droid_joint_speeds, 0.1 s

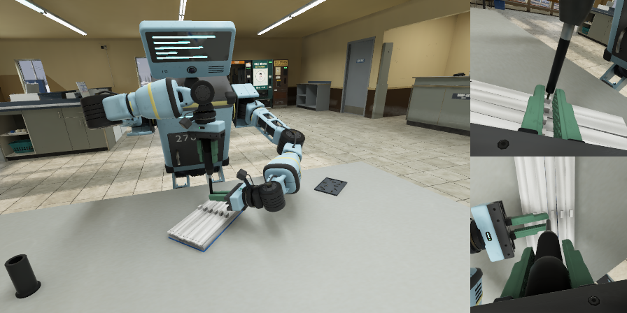R joints 129 13 -84 94 -80 97 118, 466 1 230, -1 0 -100, -58 -82 0, 34. L joints 97 21 -86 63 -27 85 -103, 474 9 95, -63 -75 -19, -77 64 -1, 12. Torso joints 367. Base. Camera 1173 -84 474, -92 23 -32, 25 97 -4

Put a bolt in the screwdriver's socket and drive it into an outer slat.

[0.01, 0.00, 0.01, -0.08, 0.01, 0.03, -0.07, 1.00, 0.06, 0.01, -0.04, -0.01, -0.06, 0.02, 0.06, 0.85, 0.000, 0.000, 0.000, 0.00]
